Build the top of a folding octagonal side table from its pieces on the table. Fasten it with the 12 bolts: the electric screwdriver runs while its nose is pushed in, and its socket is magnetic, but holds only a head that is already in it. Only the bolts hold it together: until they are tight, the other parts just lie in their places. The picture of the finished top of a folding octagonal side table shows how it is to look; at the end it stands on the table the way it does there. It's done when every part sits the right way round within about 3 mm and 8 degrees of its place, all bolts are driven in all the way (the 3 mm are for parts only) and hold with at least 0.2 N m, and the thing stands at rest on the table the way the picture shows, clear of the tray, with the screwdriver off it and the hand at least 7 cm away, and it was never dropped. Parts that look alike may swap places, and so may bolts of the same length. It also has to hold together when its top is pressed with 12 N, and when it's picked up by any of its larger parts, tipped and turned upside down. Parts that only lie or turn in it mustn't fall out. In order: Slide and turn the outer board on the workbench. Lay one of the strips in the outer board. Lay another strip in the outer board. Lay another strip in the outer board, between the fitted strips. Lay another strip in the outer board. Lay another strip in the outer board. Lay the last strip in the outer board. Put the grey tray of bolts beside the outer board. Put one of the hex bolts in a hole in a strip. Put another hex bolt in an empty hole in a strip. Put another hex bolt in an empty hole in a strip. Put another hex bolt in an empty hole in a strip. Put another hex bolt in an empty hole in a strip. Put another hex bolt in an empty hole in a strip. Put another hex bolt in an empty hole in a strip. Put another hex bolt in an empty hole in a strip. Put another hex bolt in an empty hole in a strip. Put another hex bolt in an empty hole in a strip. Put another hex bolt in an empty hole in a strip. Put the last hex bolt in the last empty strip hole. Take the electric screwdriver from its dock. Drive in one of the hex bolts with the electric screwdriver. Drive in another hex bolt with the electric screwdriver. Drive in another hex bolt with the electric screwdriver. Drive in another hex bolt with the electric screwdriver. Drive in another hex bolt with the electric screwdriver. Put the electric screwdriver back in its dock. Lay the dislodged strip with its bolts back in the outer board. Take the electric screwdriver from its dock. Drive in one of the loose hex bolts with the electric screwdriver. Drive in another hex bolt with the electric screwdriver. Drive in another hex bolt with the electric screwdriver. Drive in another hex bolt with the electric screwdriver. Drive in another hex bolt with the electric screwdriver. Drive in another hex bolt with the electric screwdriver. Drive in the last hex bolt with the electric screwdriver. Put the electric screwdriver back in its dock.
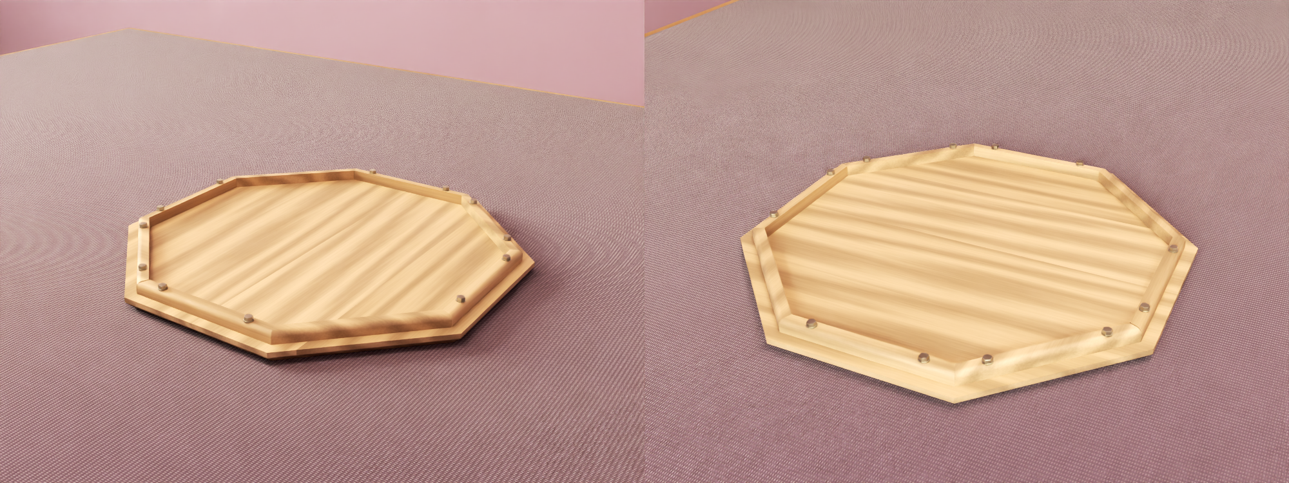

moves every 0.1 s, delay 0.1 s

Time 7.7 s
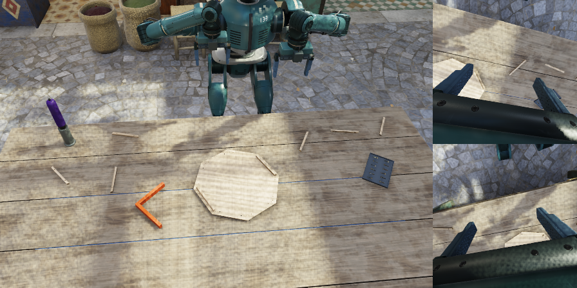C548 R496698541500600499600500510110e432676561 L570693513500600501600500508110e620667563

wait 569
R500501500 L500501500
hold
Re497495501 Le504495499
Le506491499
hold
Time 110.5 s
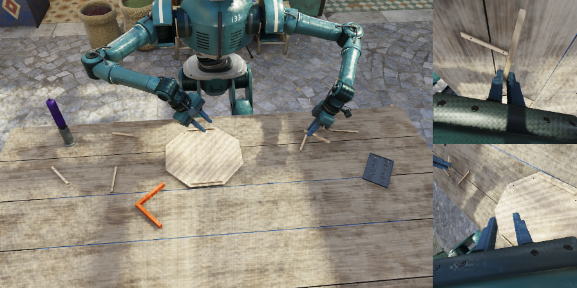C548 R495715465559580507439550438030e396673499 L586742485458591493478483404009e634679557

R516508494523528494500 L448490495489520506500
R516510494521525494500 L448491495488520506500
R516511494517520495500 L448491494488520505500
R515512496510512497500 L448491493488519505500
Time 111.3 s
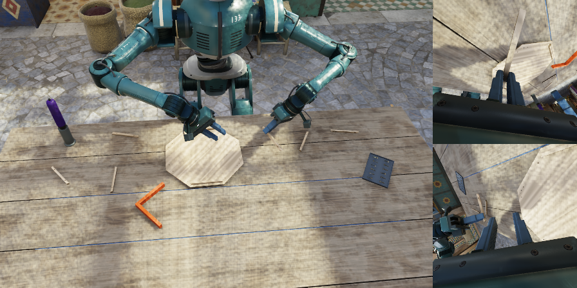C548 R506723462571570506430571493030e401678496 L540733480440580493436446445009e624692538

L450493490485518505500
L450494490485518505500e476512472
L452494490485517505500
L458494491487514504500
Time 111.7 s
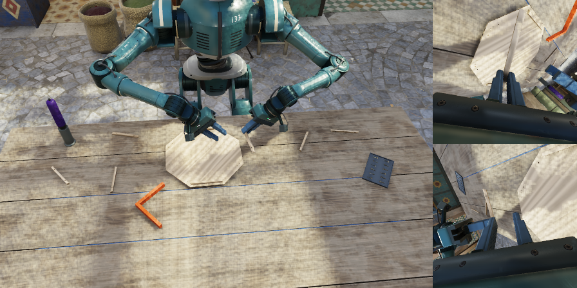C548 R506723462571570506430571493030e401678496 L519731475433574493429433476009e614697526

L466495493489511504500
L477495495492508503500
L487497498496505502500
L494498499
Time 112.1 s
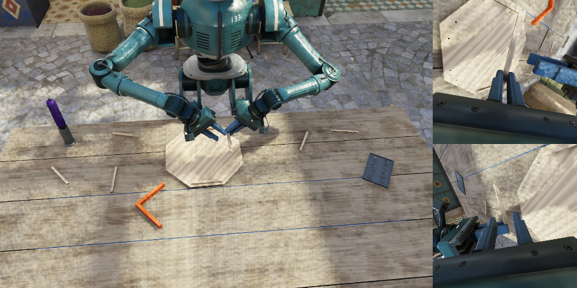C548 R506723462571570506430571493030e401678496 L509729473429570493430429493009e607700520

hold
L500500500
hold
hold
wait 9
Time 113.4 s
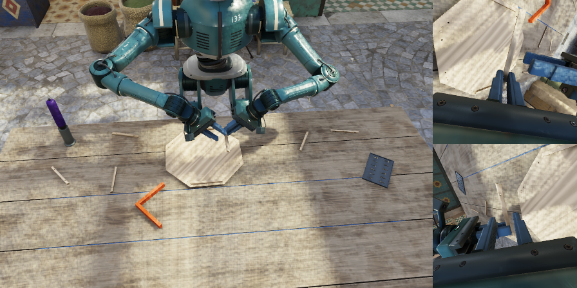C548 R506723462571570506430571493030e401678496 L508729473429570494430428494009e607700520

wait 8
R500500500500500500492
R502502500
R504505500500499499500
R508509501501499498500
R510512501
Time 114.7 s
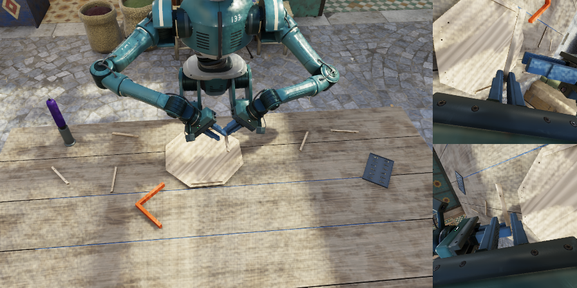C548 R508725462572569507431572492022e402680496 L508729473429570494430428494009e607700520

R511512502
R509509501
R505505500
R502502500
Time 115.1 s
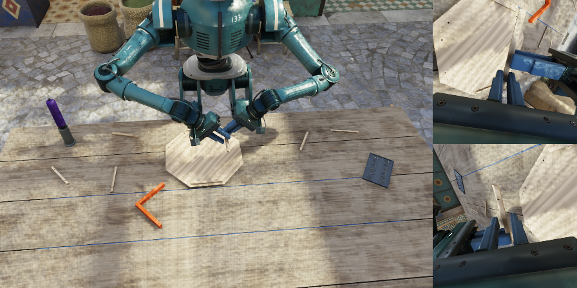C548 R511729463572569507431572493022e405682495 L508729473429570494430428494009e607700520

hold
hold
R500500500500500500478
hold
hold
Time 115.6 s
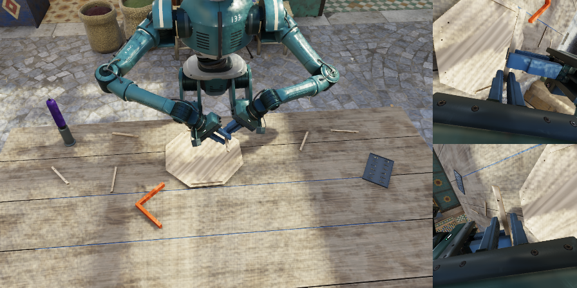C548 R512729463572569507431572493009e405682495 L508729473429570494430428494009e607700520

hold
hold
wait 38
L500500500499500500521
hold
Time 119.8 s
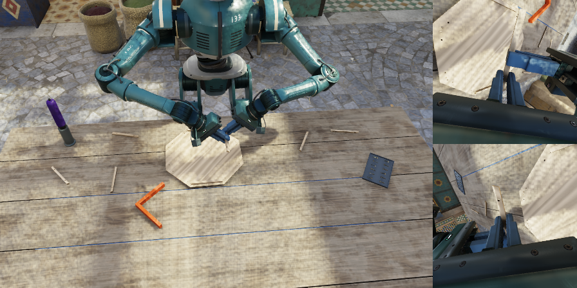C548 R511729463572569507431572493007e405682495 L508729473429570493430428494013e607700520

hold
hold
hold
hold
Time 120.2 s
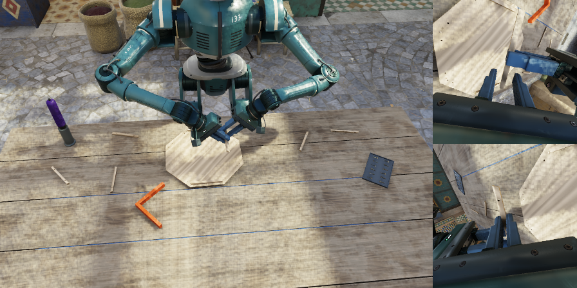C548 R511729463572569507431572493007e405682495 L508729473429570493430428494030e607700520

R499499500 L501499500
R496496500 L504497500
R491493500499498500500 L508493501
R482492503494493502500 L513489502501500499500
R475494507488487504500 L520488502501500496500
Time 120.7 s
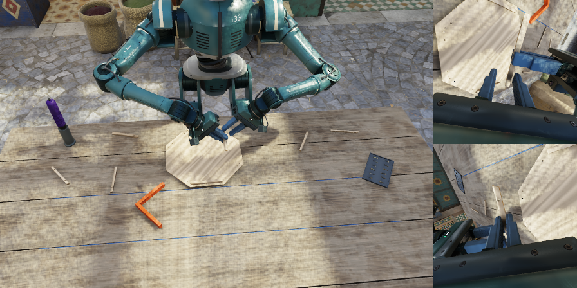C548 R508727463571570508431571487007e402681496 L511727474429570493430429494030e609698521

R473502512482480507500 L529495501501500489500
R475511516479474509500 L537506500501500482500
R476515517478472510500 L543517499502500475500
R476515517478471509500 L547524498503500471500
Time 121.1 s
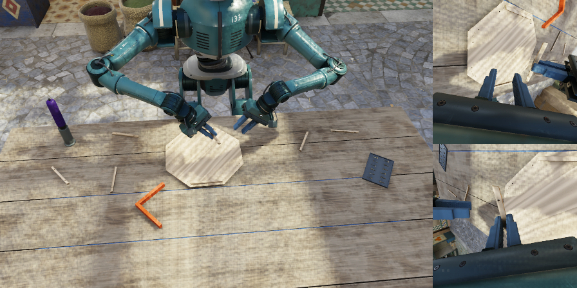C548 R496731470558581508437550440007e397678500 L528729474452588495413452492030e613691522

R476515517479470509500 L547525496503500469500
R477515518481469510500 L545523495503500471500
R477514519482468510500 L538518496502500475500
R476514519483468510500 L531513498502500480500
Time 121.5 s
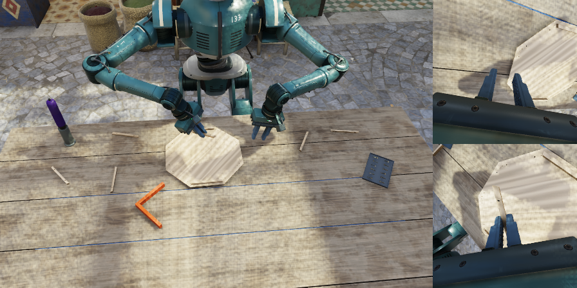C548 R487736477544589507463525411007e393677503 L545737472485599498402485491030e612687518

R476514519485467510500 L521508499501500486500
R476514518487467510500 L512506499501500492500
R476515518488466510500e495495504 L505503500
R475515517489466511500 L502501500500501499500
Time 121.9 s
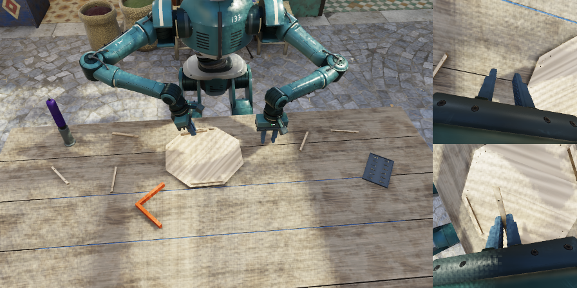C548 R476743486526597505514501401007e390676505 L551740472499600500400499491030e611686516

R475514516491465511500
R476514517493465511500
R477514517494465511500
R478515516495466510500
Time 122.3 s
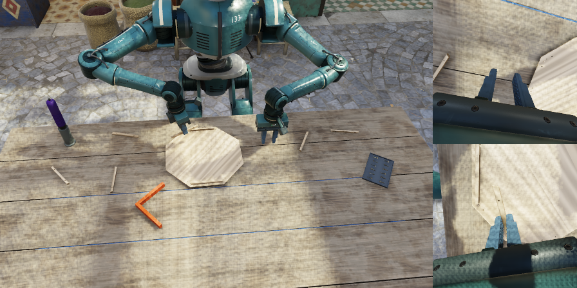C548 R467748492510599503556497417007e389675506 L551740472499600500400499492030e611686517

R480518514496471509500
R484520511497479507500e501502499
R492519506498489504500 Le500497499
R498515501
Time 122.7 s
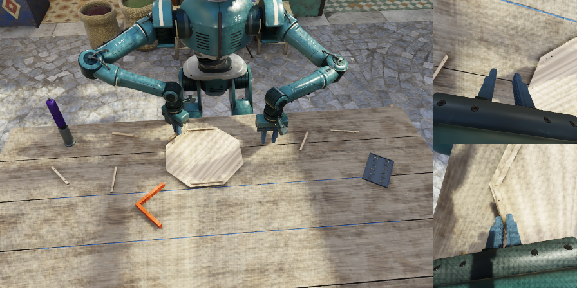C548 R460756497500600500579500439007e389676506 L551740472499600500400499492030e611686516

R500510500
R500506500
hold
hold
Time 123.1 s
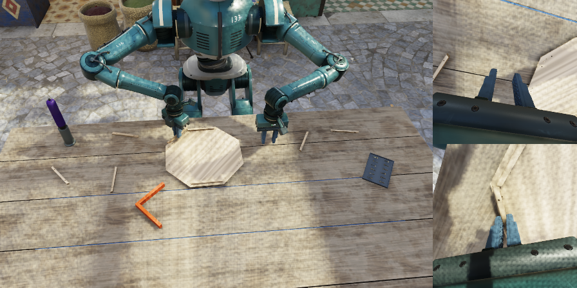C548 R460759497500600499579500439007e389677506 L551740472499600500400499492030e611685516

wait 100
R500501499
R500503499501500499500
R500504499
R500505499
